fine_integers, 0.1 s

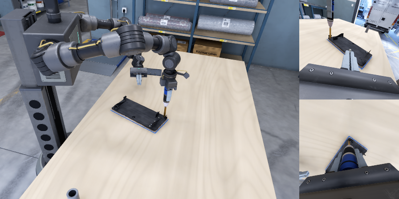R 615 -207 922, 0 0 -100, 17 -99 0, 35. L 480 25 864, 0 -98 -22, -100 0 1, 2. Base. Camera 402 -1124 1575, 11 80 -59, 99 -9 6
61468,-20732,92227,31291,2622,5,3548,48004,2528,86411,13757,-13666,10923,166,0,0,0

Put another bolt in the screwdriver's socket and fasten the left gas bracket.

61497,-20728,91881,31332,2621,-13,2550,48051,1279,86395,13696,-13737,10947,12,0,1,-1
